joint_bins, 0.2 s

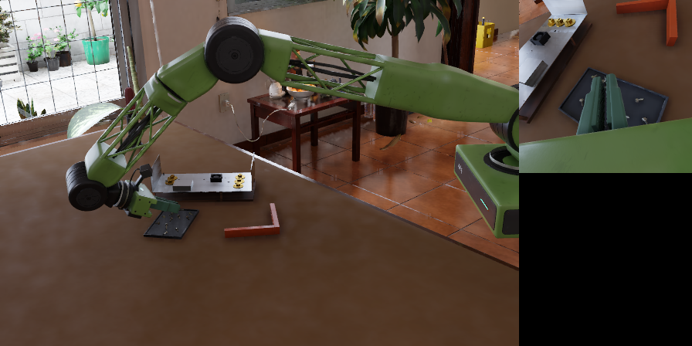R joints -5 70 66 -21 104 -16, 886 -5 42, -78 -41 -46, -47 88 0, 6. Torso joints 632. Base. Camera 608 1386 725, 5 -92 -39, -100 -4 -4

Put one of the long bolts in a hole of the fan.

134 122 134 141 118 135 12 128 128 128 128
